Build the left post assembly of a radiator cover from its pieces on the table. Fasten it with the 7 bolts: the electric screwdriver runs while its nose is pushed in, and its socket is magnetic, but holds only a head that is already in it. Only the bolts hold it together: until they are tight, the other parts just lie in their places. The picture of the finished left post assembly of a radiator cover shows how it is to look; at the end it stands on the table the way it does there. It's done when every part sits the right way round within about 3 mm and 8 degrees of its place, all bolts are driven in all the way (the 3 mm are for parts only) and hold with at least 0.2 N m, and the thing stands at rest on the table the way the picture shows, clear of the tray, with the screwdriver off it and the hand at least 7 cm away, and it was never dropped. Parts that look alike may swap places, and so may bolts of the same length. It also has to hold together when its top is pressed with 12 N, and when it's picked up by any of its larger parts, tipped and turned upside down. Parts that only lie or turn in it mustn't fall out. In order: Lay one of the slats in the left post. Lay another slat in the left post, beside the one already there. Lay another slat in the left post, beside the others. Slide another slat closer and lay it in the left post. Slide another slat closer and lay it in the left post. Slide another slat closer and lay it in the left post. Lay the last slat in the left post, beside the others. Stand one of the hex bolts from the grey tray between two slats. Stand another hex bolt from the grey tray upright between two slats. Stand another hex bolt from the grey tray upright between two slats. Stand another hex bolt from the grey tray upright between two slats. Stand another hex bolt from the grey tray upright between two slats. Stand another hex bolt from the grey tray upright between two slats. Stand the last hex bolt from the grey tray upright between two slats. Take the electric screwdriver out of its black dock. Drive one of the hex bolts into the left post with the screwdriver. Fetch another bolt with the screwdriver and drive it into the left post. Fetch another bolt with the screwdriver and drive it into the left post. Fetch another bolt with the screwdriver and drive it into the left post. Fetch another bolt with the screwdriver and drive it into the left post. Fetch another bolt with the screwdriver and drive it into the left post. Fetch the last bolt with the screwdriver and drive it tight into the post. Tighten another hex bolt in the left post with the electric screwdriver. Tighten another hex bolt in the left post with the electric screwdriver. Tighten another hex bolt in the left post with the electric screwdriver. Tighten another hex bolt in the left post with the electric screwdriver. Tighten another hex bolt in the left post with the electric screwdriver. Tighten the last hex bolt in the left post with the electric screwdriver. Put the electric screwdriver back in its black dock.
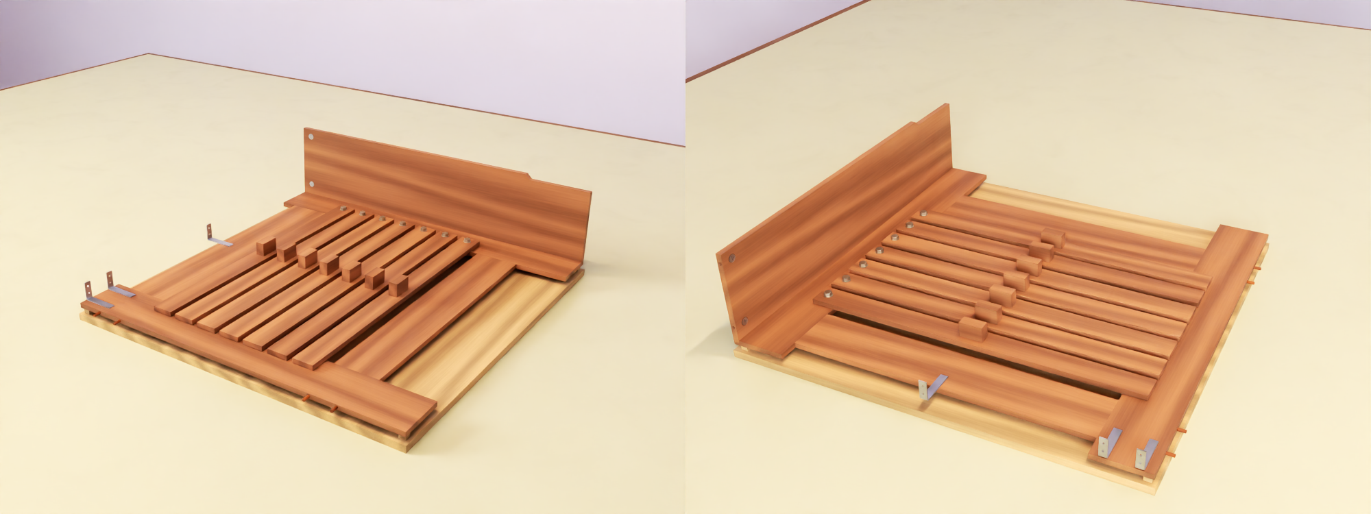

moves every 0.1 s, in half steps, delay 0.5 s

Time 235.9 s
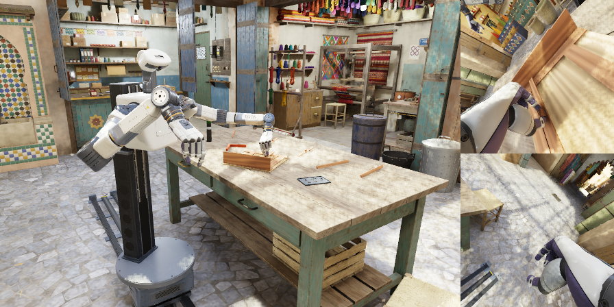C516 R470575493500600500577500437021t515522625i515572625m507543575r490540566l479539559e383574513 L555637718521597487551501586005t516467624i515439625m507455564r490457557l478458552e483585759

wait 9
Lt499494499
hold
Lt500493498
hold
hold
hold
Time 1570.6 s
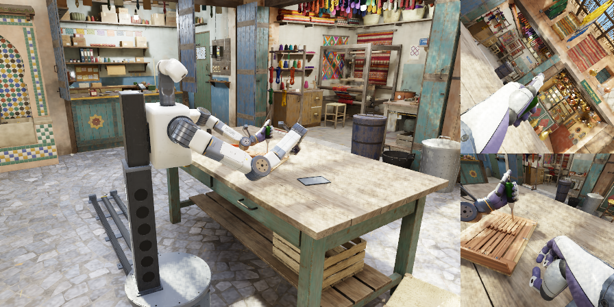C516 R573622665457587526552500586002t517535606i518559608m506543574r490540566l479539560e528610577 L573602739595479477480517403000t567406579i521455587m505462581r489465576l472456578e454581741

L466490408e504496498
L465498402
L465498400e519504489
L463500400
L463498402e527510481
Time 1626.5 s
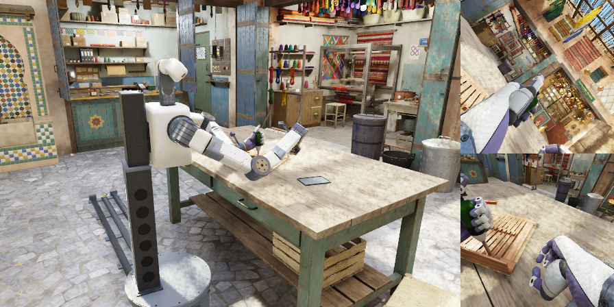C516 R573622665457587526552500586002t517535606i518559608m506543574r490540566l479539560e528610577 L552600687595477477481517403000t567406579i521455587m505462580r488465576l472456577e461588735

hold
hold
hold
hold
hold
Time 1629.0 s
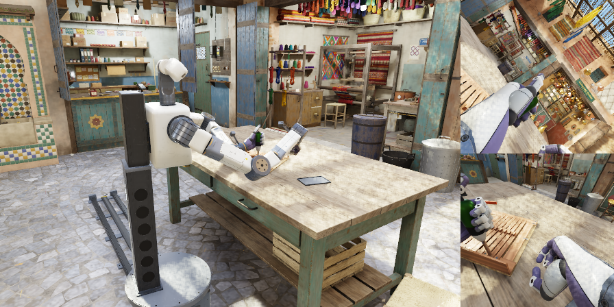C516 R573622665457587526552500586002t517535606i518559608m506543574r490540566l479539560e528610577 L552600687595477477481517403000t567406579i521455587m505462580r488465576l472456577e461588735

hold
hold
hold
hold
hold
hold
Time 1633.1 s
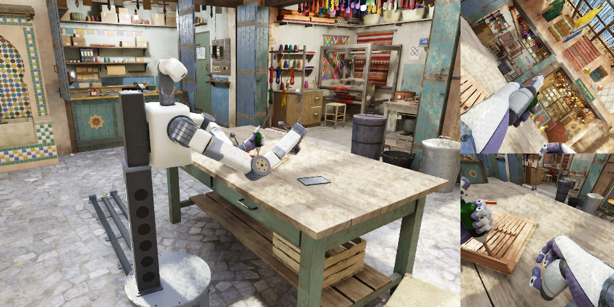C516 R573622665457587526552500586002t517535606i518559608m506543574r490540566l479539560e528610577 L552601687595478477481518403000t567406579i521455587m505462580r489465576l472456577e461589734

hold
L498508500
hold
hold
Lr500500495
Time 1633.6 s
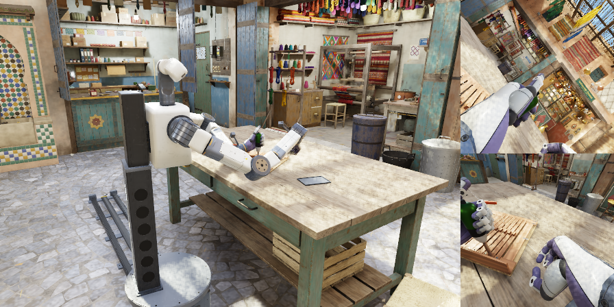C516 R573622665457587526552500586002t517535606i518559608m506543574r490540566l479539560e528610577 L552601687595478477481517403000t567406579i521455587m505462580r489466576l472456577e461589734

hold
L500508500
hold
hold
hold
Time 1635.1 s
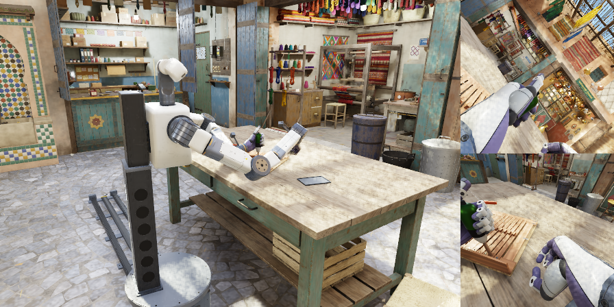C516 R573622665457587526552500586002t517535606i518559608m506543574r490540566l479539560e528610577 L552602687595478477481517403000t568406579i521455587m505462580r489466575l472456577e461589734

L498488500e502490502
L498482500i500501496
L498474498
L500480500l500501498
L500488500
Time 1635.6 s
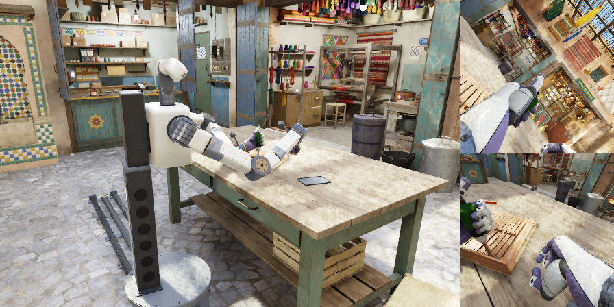C516 R573622665457587526552500586002t517535606i518559608m506543574r490540566l479539560e528610577 L552601687595478477481517403000t567406579i521455587m505462580r489466575l472456577e461589735

hold
hold
hold
hold
hold
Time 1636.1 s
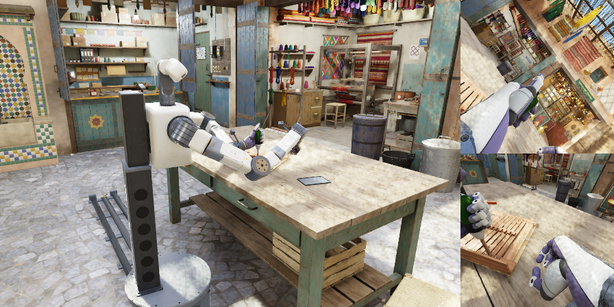C516 R573622665457587526552500586002t517535606i518559608m506543574r490540566l479539560e528610577 L552597687595477477481517403000t567406579i521455587m505463580r489466575l472456577e461587735

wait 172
L500496500
L500480500
L500458500e500476508
L500436500
L500422500e495456512
L500418498
L498428498e496458508
L498448500
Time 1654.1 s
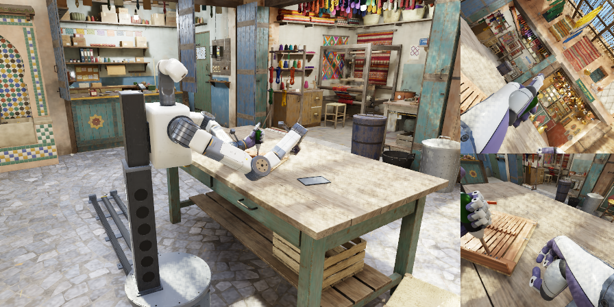C516 R573622665457587526552500586002t517535606i518559608m506543574r490540566l479539560e528610577 L552596687595477477481517403000t567406579i521455587m505463580r489466575l472456577e461586736

L500464500
L500482500
hold
hold
hold
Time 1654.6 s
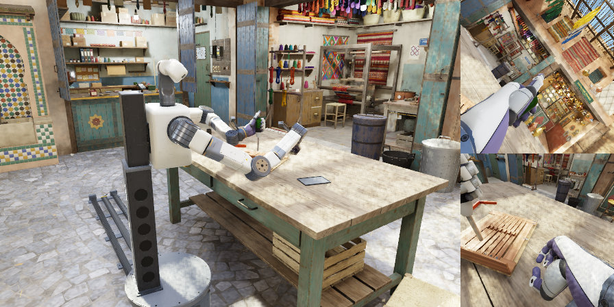C516 R573622665457587526552500586002t517535606i518559608m506543574r490540566l479539560e528610577 L552578687595477477481517403000t567406579i521455587m505463580r489466575l472456577e460576738

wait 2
B500499504
B501496516
B502492534
B501488550
B501485560
B501485562
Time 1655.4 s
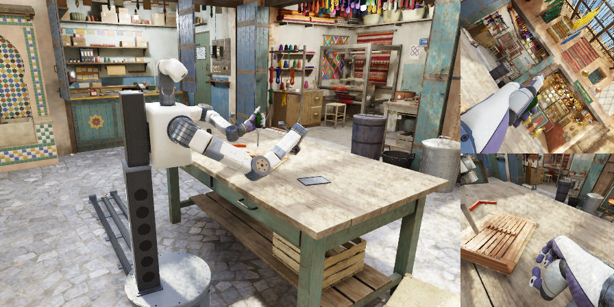C516 R573622665457587526552500586002t517535606i518559608m506543574r490540566l479539560e528610577 L552574687595477477481517403000t567406579i521455587m505463580r489466575l472456577e459574739

B500486557
B499489545
B499493529
hold
hold
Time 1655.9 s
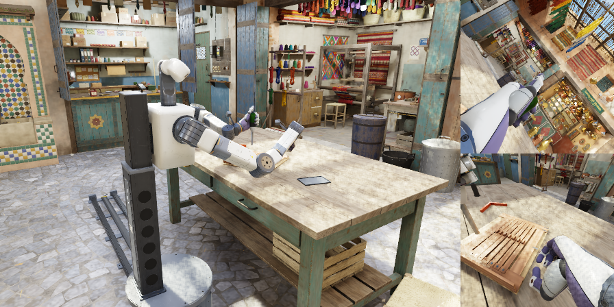C516 R566622682454587519539500592002t517535606i518559608m506543574r490540566l479539560e534610589 L543574701597477491494517402000t567406579i521455587m505463580r489466575l472456577e444574740

hold
hold
hold
hold
hold
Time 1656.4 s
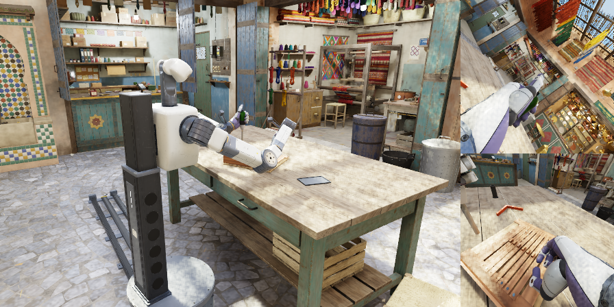C516 R557622698452587513526500597002t517535606i518559608m506543574r490540566l479539560e539610601 L531573714597477504508517402000t567406579i521455587m505463580r489466575l472456577e428574738

hold
hold
hold
hold
hold
hold
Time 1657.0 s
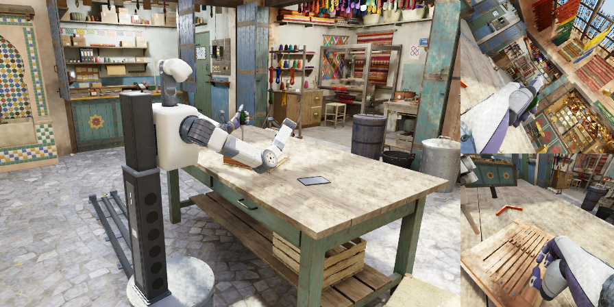C516 R557622698452587513526500596002t517535606i518559608m506543574r490540566l479539560e538610601 L531574713597477504508517402000t567406579i521455587m505463580r489466575l472456577e428574738

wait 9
R500496498 L506498504
R502484496 L517500519500506502500
R508474490498500496500 L534500536500510502500
R519470477497500488500 L552500553500514500500i500501496e492490504
R528474463495500482500 L565500563500518500500
R538476450493500478500 L573502570502520502500e504490500
R541478446493500476500e522486463 L573506572502522502500
R541476448493500474500 L571508571502520502500
R541476448493500474500 L561516565500518502500
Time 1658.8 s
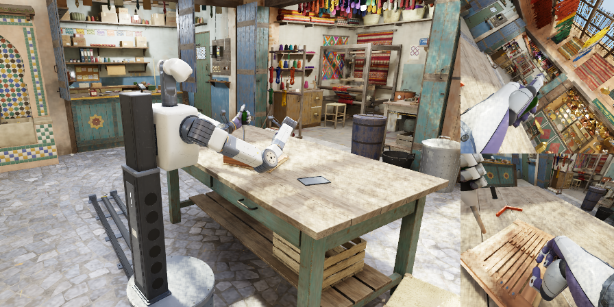C516 R558619697453587513527500596002t517535606i518559608m506543574r490540566l479539560e539609601 L535574717597477501504517402000t567406579i521455587m505463580r489466575l472456577e427574738

R539484446493500474500 L542538544500512502500
R541480448493500476500 L527550529500508502500
R538480452493500478500 L511558513e514528491
R532482457493498480500 L502558504
R526486465495498482500 L498558500
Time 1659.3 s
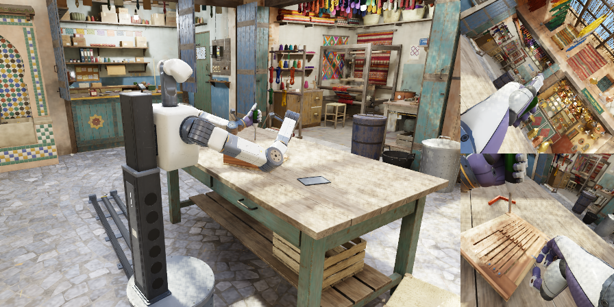C516 R568613685471595508527500596002t517535606i518559608m506543574r490540566l479539560e544605592 L553575733596477483487518402000t567406579i521455587m505463580r489466575l472456577e430572737

R521488473497500486500 L498554502e508526490
R515492481498500492500 L500542502
R509496486498500494500 L500526500
R504498492 L500514498
L500502500
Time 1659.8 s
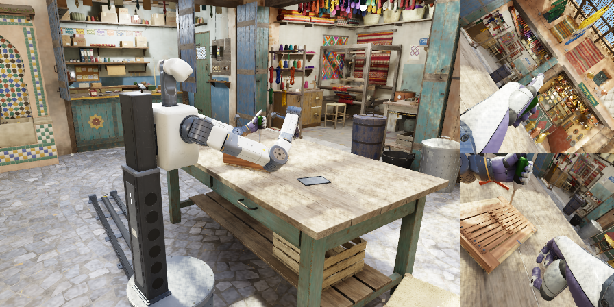C516 R579609672492600502527500596002t517535606i518559608m506543574r490540566l479539560e548601583 L560588740595477477480518404000t567406579i521455587m505463580r489466575l472456577e434580734

hold
hold
hold
hold
hold
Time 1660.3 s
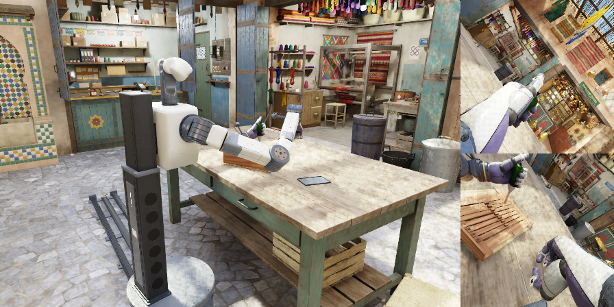C516 R583607667500600500526500596002t517535606i518559608m506543574r490540566l479539560e549600579 L560597740595477477481518403000t567406579i521455587m505463580r489466575l472456577e436585732

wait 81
L498502500
L498508500
L498512500
L500510498
L500506498
L500506498
hold
hold
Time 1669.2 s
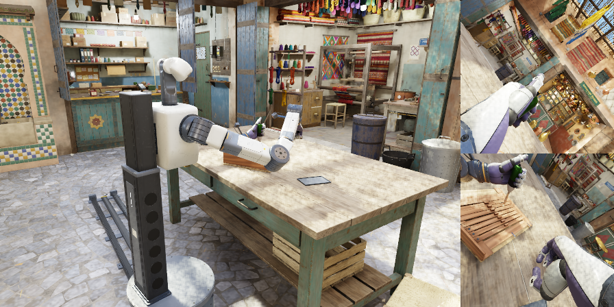C516 R583607667500600500526500596002t517535606i518559608m506543574r490540566l479539560e549599580 L559599740595478477481518403000t567406579i521455587m505463580r489466575l472456577e436586732

hold
hold
hold
hold
hold
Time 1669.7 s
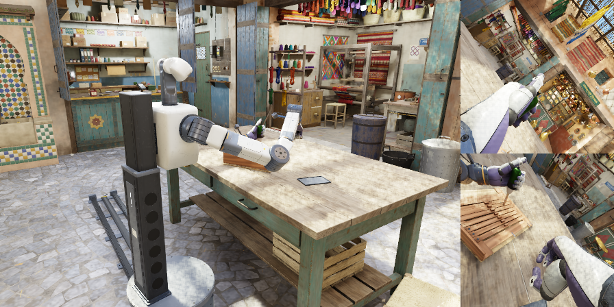C516 R583607667500600500526500596002t517535606i518559608m506543574r490540566l479539560e549599580 L559601740595477477481518403000t567406579i521455587m505463580r489466575l472456577e436587732

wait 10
L500500500
L500506500
L500512500
L500512500
L502514500
hold
hold
L498504500
L496500502
L498498502
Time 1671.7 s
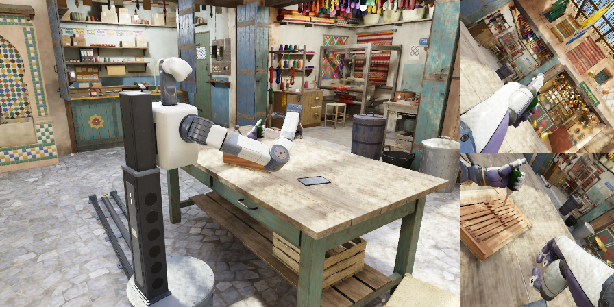C516 R583606667500600500526500596002t517535606i518559608m506543574r490540566l479539560e549599580 L559602740595477477481518404000t567406579i521455587m505463580r489466575l472456577e436588731

hold
hold
hold
hold
hold
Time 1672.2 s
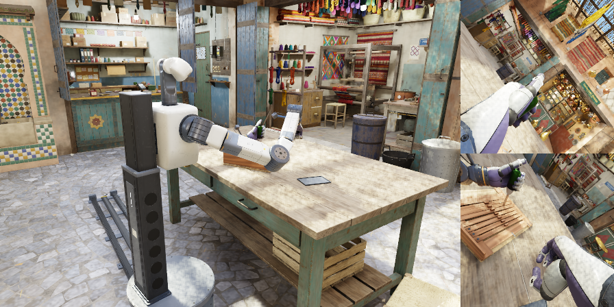C516 R583607667500600500526500596002t517535606i518559608m506543574r490540566l479539560e549600580 L559602740595478477481518404000t567406579i521455587m505463580r489466575l472456577e436588732

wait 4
L498498500
L500490500
L500478500
L500462498e496476508
L498452496
L491454476
L479464447e483482513
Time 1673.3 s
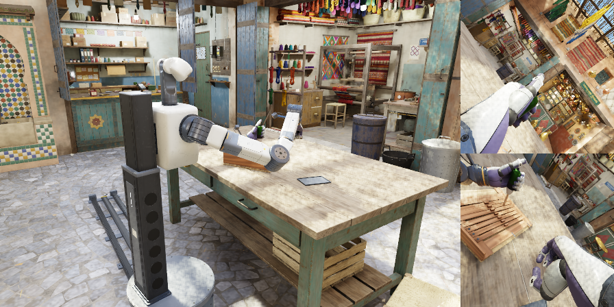C516 R583607667500600500526500596002t517535606i518559608m506543574r490540566l479539560e549599580 L559602740595478477481518403000t567406579i521455587m505463580r489466575l472456577e436588732

L470478418
L465488402502500500500e492498506
L463498394
L465500396e506510496
L463500396
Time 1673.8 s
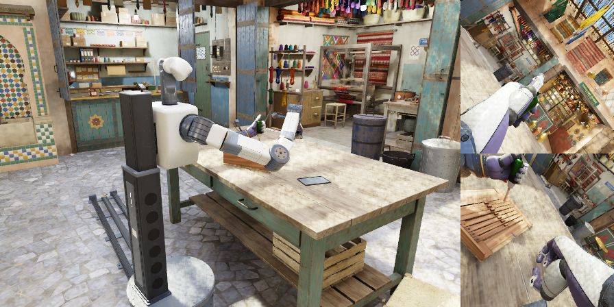C516 R583607667500600500526500596002t517535606i518559608m506543574r490540566l479539560e549599579 L558593737595478477481517403000t567406579i521455587m505463580r489466575l472456577e434584734

L463498396e517514489
L467504404
L474514421e523520483
L484526453
L493530480
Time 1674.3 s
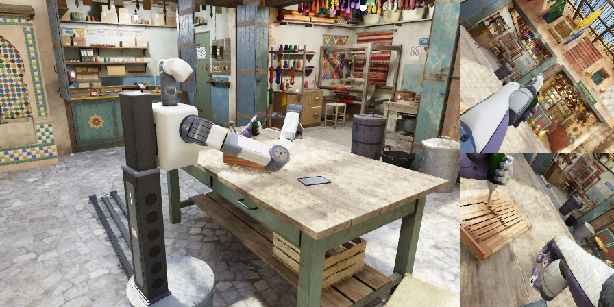C516 R583607667500600500526500596002t517535606i518559608m506543574r490540566l479539560e549600580 L549591712595478477481518403000t567406579i521455587m505463579r489466575l472457577e432584735

L498522496
hold
hold
hold
L500500500
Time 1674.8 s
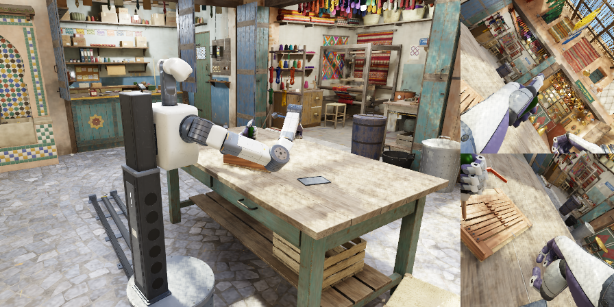C516 R583607667500600500526500596002t517535606i518559608m506543574r490540566l479539560e549600580 L542593693595477477481518403000t567406579i521455587m505463579r489466575l472457577e436588732

hold
hold
hold
hold
hold
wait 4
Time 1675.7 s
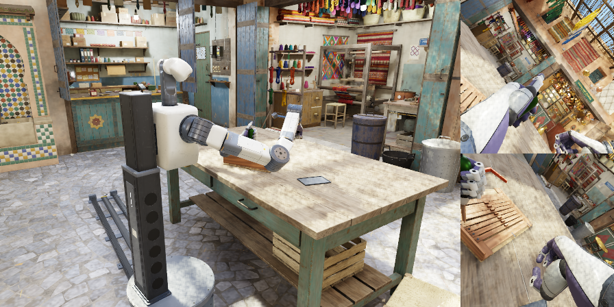C516 R583607667500600500526500596002t517535606i518559608m506543574r490540566l479539560e549600580 L542596693595477477481518404000t567406579i521455587m505463579r489466575l472457577e436591731

hold
hold
hold
hold
hold
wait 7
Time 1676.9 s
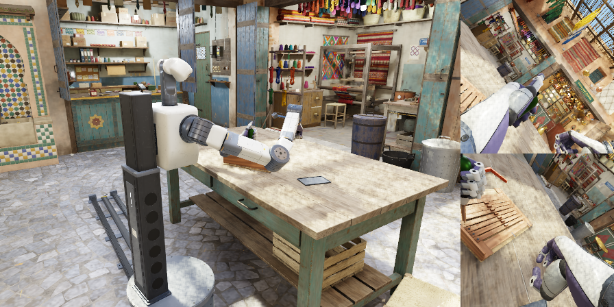C516 R583607667500600500526500596002t517535606i518559608m506543574r490540566l479539560e549600580 L542596693595477477481518404000t567406579i521455587m505463579r489466575l472457577e436591731

hold
hold
hold
hold
hold
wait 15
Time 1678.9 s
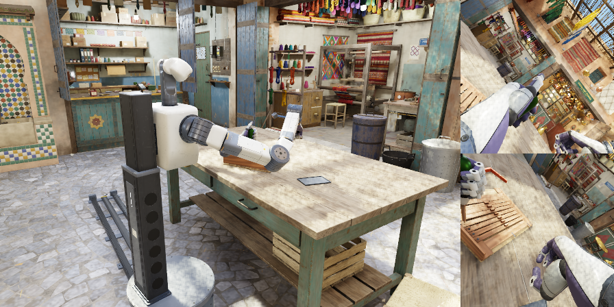C516 R583607667500600500526500596002t517535606i518559608m506543574r490540566l479539560e549600580 L542596693595477477481518404000t567406579i521455587m505463579r489466575l472457577e436591731

hold
hold
hold
hold
hold
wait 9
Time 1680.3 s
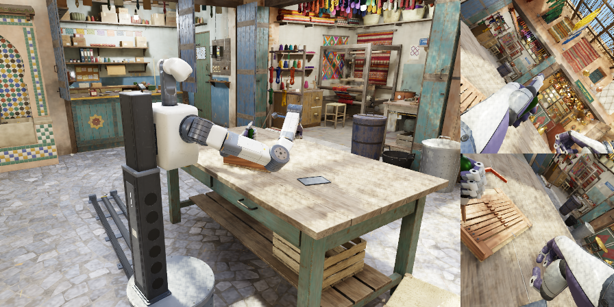C516 R583607667500600500526500596002t517535606i518559608m506543574r490540566l479539560e549600580 L542596693595477477481518404000t567406579i521455587m505463579r489466575l472457577e436591731

hold
hold
hold
hold
hold
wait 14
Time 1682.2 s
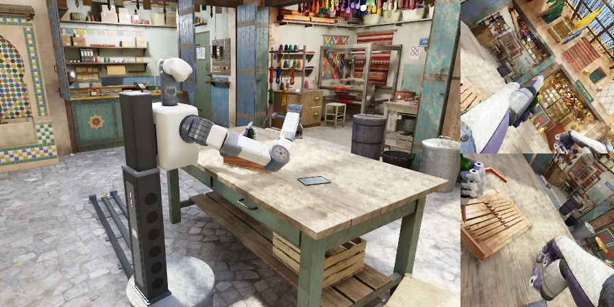C516 R583607667500600500526500596002t517535606i518559608m506543574r490540566l479539560e549600580 L542596693595477477481518404000t567406579i521455587m505463579r489466575l472457577e436591731

hold
hold
hold
hold
hold
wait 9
